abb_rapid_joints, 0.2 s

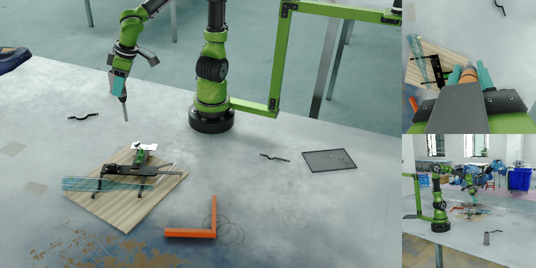R joints 7 -11 -24 125 -36 62 29, 242 -212 215, 10 -28 -96, -92 -38 1, 35. Camera 1054 430 787, -73 -33 -60, -41 91 0
MoveAbsJ [7.4,-11.3,-24.0,124.6,-35.7,62.3,28.6], vmax, fine, tool0;
g_MoveTo 35.2;

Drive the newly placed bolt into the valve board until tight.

MoveAbsJ [4.2,-10.7,-19.1,126.2,-35.0,60.7,33.7], vmax, fine, tool0;
g_MoveTo 0.0;
